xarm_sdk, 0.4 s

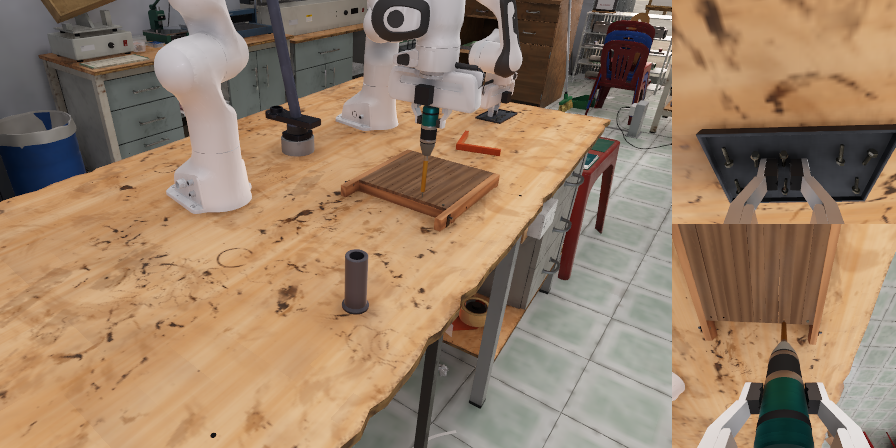R 484 -119 222, 0 -1 -100, 100 0 0, 35. L 352 677 15, 0 0 -100, 11 99 0, 10. Camera 935 -1072 560, -51 70 -50, 80 59 0
right.set_servo_cartesian([484.3, -118.8, 222.0, 179.8, 0.7, 90.0])
right.set_gripper_position(377)
left.set_servo_cartesian([351.6, 676.9, 15.5, -179.8, 0.2, 173.7])
left.set_gripper_position(103)

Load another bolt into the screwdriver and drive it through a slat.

right.set_servo_cartesian([486.1, -118.2, 218.6, 179.8, 0.7, 89.9])
right.set_gripper_position(3)
left.set_servo_cartesian([351.7, 676.8, 15.5, -179.9, 0.2, 173.7])
left.set_gripper_position(105)
